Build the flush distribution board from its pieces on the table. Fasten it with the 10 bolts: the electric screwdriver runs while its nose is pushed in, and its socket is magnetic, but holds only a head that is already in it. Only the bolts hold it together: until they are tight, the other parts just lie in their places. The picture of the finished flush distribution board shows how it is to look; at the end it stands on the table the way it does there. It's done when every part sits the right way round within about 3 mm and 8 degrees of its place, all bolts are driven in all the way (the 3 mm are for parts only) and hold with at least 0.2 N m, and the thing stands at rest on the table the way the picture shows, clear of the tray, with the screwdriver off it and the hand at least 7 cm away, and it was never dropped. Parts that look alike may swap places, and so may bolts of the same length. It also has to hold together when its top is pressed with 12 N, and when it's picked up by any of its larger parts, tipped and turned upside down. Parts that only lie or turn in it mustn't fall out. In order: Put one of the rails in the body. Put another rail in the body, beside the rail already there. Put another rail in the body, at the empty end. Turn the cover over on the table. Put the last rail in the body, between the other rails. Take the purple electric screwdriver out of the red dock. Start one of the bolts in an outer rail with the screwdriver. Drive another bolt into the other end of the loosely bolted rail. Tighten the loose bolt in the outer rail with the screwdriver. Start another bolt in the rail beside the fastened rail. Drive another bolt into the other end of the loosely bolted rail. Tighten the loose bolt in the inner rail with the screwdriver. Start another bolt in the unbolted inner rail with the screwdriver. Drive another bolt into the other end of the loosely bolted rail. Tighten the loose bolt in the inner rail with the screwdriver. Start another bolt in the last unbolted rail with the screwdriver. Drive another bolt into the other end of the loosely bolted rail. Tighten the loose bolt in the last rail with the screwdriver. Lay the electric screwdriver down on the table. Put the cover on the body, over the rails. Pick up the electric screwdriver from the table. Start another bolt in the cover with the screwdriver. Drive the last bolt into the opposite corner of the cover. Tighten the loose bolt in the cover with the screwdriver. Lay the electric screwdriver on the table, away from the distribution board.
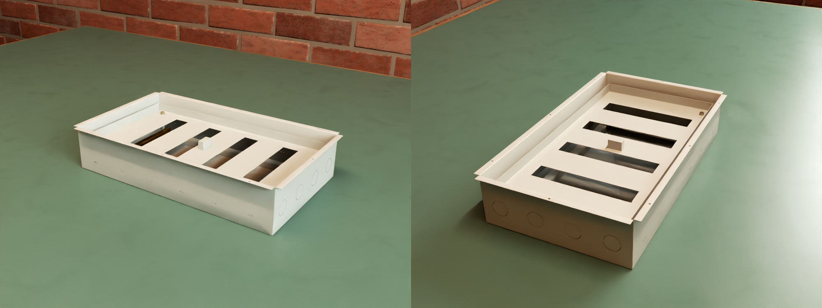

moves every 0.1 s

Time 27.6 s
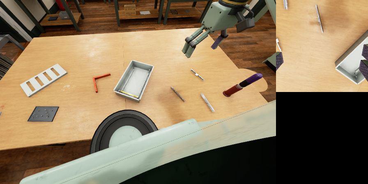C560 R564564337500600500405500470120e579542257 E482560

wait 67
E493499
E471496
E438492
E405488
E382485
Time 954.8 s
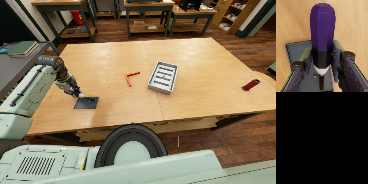C553 R395630344490599501516500599030e408577254 E492554

R502499501501501501500
R503499501501502501500
R504500501
R503500500
hold
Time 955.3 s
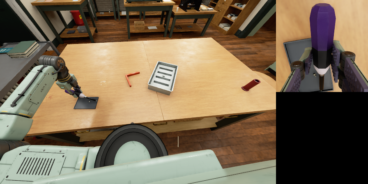C553 R397630344490599502517500598030e408578253 E492554

R501500502500502501500
R502500508500508501500
R504500514500513501500
R506500517500516501500
R507500516500517501500
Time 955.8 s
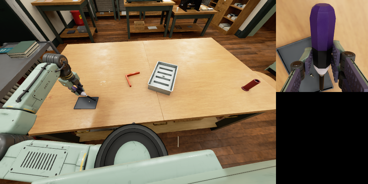C553 R399630350490599503536500593030e408578257 E492554

R507499516501517501500
R507499515501516501500e501498509
R508499514501515501500
R508499513501515500500
R509500511501514500500
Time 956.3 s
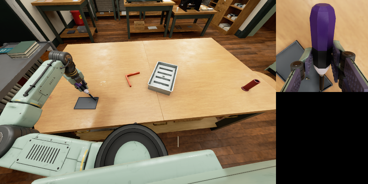C553 R403630357492599507561500579030e409578263 E492554

R510499511501515500500
R511499510500515501500
R512500509500515501500e501498506
R513500508500515500500
R514500508501516500500
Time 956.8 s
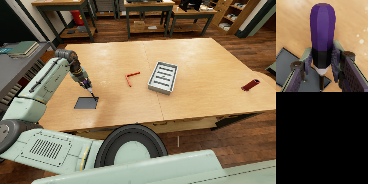C553 R409630362494599508581500559030e409578267 E492554

R514500507501515500500
R515500505501515500500
R515500503501514500500
R512500500501512500500
R507501496e499499494
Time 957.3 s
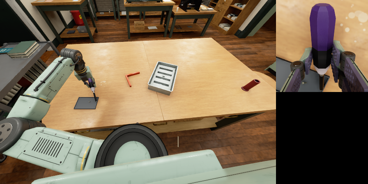C553 R416630364496599510593500537030e409579269 E492554

R502501490
R500502486
R499502484
R500501483501499500500
R500501483
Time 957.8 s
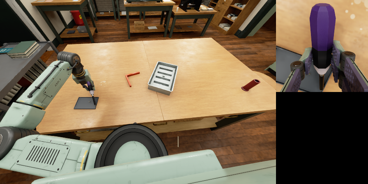C553 R416631356496599509593500537030e409579262 E492554

R500501486
R500501491
R500500496
hold
hold
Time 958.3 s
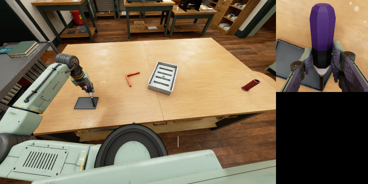C553 R416630353496599509593500537030e408580258 E492554

hold
hold
R501498500
R502498499501500500500
R502498498
R502499498
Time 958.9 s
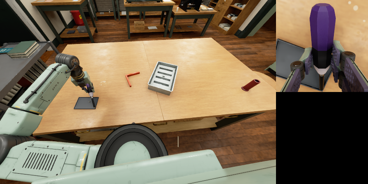C553 R416630352496599510593500536030e408580257 E492554

R502499498
R502500498
R502500497500500499500
hold
R503501498
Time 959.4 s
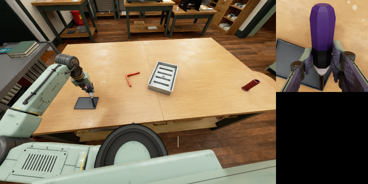C553 R417630352495599511593500536030e408580256 E492554

R503501498499501499500
R504501498499502499500
R504500497499502499500
R504500497499502499500
R504500498499501499500
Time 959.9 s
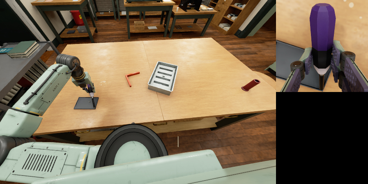C553 R418630352496599511595501531030e408580256 E492554

R503500498499501499500
R504501498499502499500
hold
hold
hold
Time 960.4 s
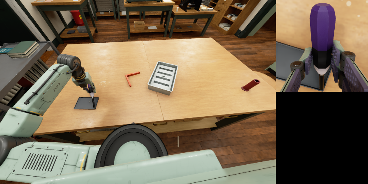C553 R419630352496599511596501529030e408580256 E492554

hold
hold
hold
R498500499500496499500
R493499500500491499500
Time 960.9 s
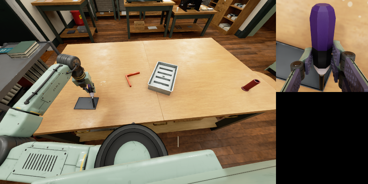C553 R418630352496599511595501531030e408580256 E492554

R491497505500491499500
R492494511500495499500
R492493515
R491493514
R493495510
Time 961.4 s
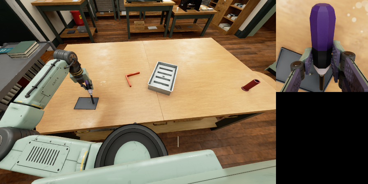C553 R413628358496599510593500538030e409579262 E492554

hold
hold
hold
hold
hold
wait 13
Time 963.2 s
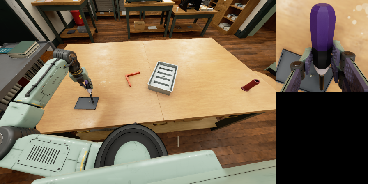C553 R413628358496599510593500538030e409579263 E492554

hold
hold
hold
hold
hold
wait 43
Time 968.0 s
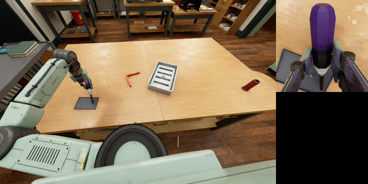C553 R413628358496599510593500538030e409579263 E492554

hold
hold
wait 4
R500498500
R501492501e500493501
R504484504501500501500
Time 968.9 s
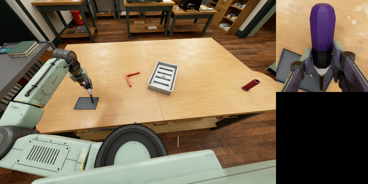C553 R413627359496599510593500538030e409578263 E492554

R519478507506501503500
R538476509511501504500e500493495
R550476508514501505500
R553477506514502505500
R555477506515502505500
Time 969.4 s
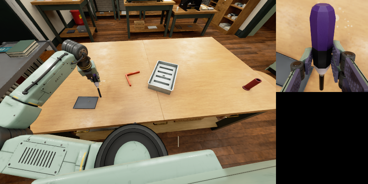C553 R432613362489595529593500536030e409573261 E492554

R558479506515502505500e501492508
R557481506515502505500
R556481506515502505500
R556483505515501505500
R557483505515501505500
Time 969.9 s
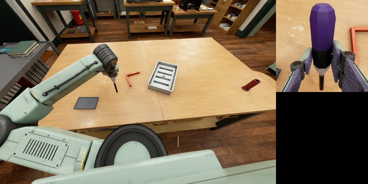C553 R462605366481582554594500534030e410570270 E492554

R557484504515502505500
R557484503515502505500
R558485502516502505500
R558486502516502505500
R558486501515502505500
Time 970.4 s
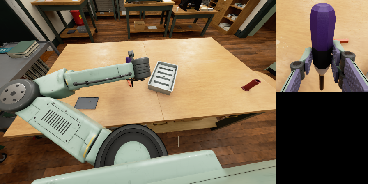C553 R492597367476561575595500531030e420561295 E492554

R558486501515501505500e550467560
R558488501516501505500e560458556
R556492500516502505500
R548498499513502504500
R540504499510501503500
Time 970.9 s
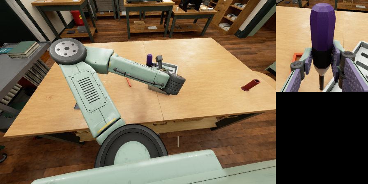C553 R521593367473536590596500528030e450548324 E492554

R525511500506501502500
R511516500
R501513500
R499505500e502500501
R500500500500500500500
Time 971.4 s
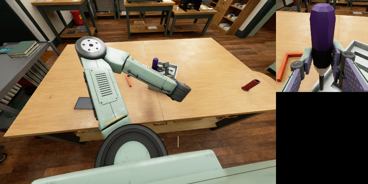C553 R527598367474531591596500528030e460550330 E492554

hold
hold
hold
hold
hold
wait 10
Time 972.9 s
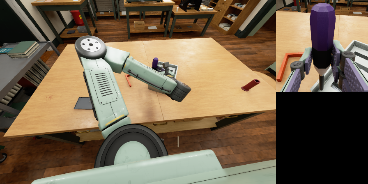C553 R527598368474531591596500528030e460550330 E492554

hold
hold
hold
hold
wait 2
R500499500501500500500
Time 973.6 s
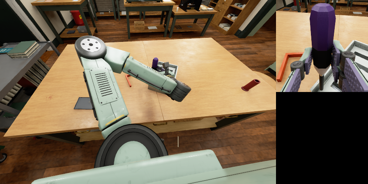C553 R527598368474531591596500528030e460550330 E492554

hold
hold
hold
hold
hold
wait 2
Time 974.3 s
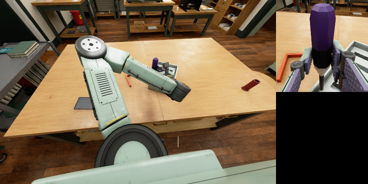C553 R527598368474530592596500528030e460550330 E492554

hold
hold
hold
hold
hold
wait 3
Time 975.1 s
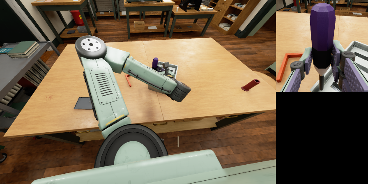C553 R527598368474530592596500528030e460550330 E492554

hold
hold
hold
hold
hold
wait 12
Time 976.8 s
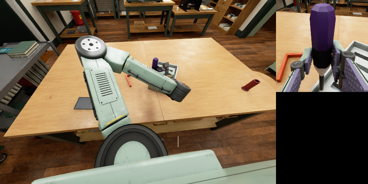C553 R527598368474530592596500528030e460550330 E492554

hold
hold
hold
hold
hold
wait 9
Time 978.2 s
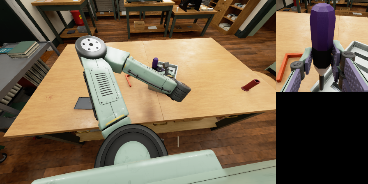C553 R527598368474530592596500528030e460550330 E492554

hold
hold
hold
hold
hold
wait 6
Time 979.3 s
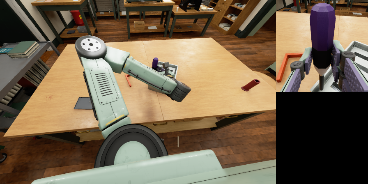C553 R527598368474530592596500528030e460550330 E492554

hold
hold
hold
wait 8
R500500499
R501504499
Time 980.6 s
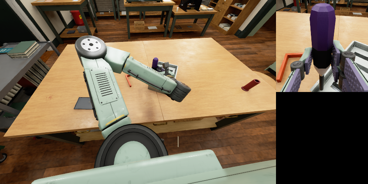C553 R527598368474530592596500528030e460550330 E492554

R502509498
R501510499
R500509499
R500505500
R500503500
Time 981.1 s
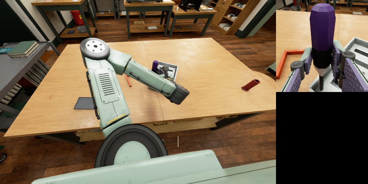C553 R528603367474530592596500528030e462553332 E492554

hold
hold
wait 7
R501500500
R501501501
R500501501
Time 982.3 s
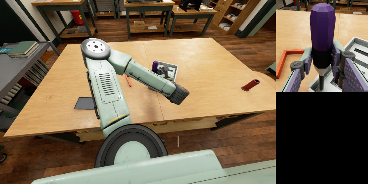C553 R528603368473530592596500528030e462553332 E492554

R500501500
R500501499
R500501499
R500501499
R500501500
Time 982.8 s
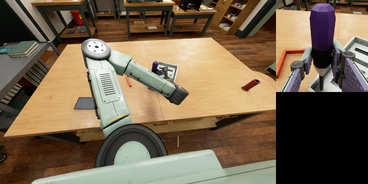C553 R528604367474530592596500528030e462553332 E492554

R500502500
R500502500
hold
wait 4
R500500500
R500501499
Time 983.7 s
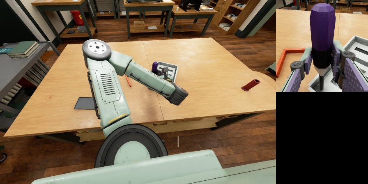C553 R528605368474530592596500528030e463554333 E492554

R500501499
R499501500
R499501501
hold
R500501501
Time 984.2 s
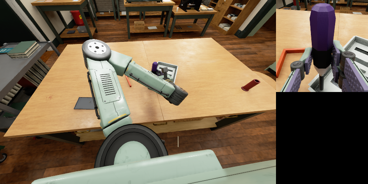C553 R528605368474530592596500528030e462554333 E492554

R501501502
R502501501
R502501500
R501501499
R500501499e501497500
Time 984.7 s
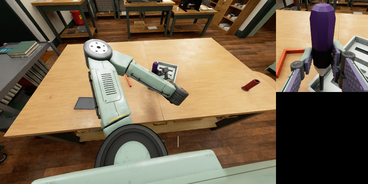C553 R528605368473529592596501528030e463554333 E492554

R500501499
R499501499
hold
R498501501
R499501502
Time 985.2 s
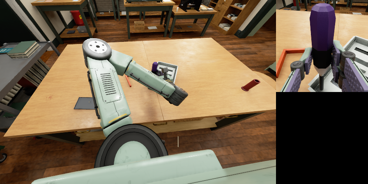C553 R528605368474530592596500527030e463553333 E492554

R499500503
R501500503
R501501502
R502501501
R501501501
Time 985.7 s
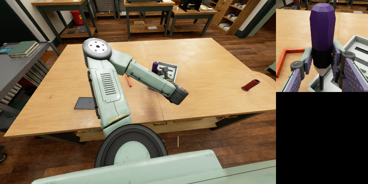C553 R528605368473530591596501528030e463553333 E492554

hold
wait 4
R500501500
R500502499
R501504500
R501505500
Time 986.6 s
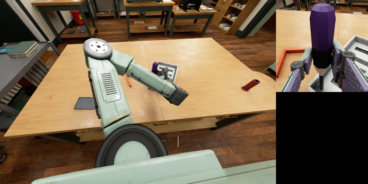C553 R528606368473529592596501528030e464553333 E492554

R500505501
R500505501
hold
hold
hold
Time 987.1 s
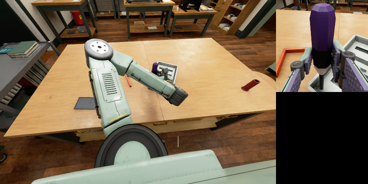C553 R528606368473529592596501528030e464554333 E492554

hold
hold
hold
hold
R500502501
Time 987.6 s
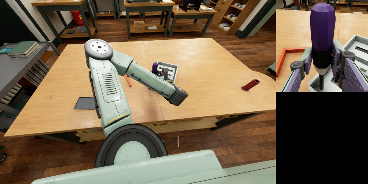C553 R528606368473529592596501528030e464554333 E492554

R500500501499499499500e501497500
R500499501499498499500e505493500
R501498500500497499500e509488500
R501498500
R501497500500498500500e506492499
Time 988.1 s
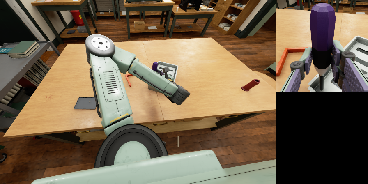C553 R528605368470530591595501531030e467550333 E492554

R500494500
R501491499
R500489499500501499500
R499490500500502500500
R499490500501503500500
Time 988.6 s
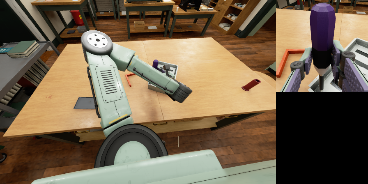C553 R528601368471531591595500531030e465546331 E492554

R500490500501503500500
R500493500
hold
R500499500
hold
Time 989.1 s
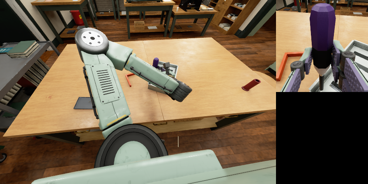C553 R528598368473530591596500528030e463544329 E492554

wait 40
R500498499
R499491499
R496483500499499500500
R481484500496494498500e482491488
R464491500492488497500
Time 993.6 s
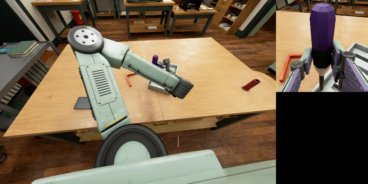C553 R525594368470533589595500532030e459542326 E492554

R449498499489484495500
R440503499487481494500
R434506498488480493500
R432507498488479492500e456511464
R432507495489480491500e461498456
